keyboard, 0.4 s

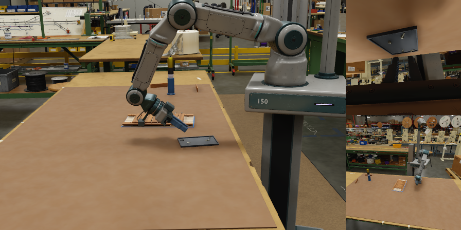R 34 487 1473, 79 61 1, 1 -3 100, 18. Base. Camera 547, -1 28 96, 100 2 0

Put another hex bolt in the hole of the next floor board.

> d8 f21 s22 k1 q6 l4
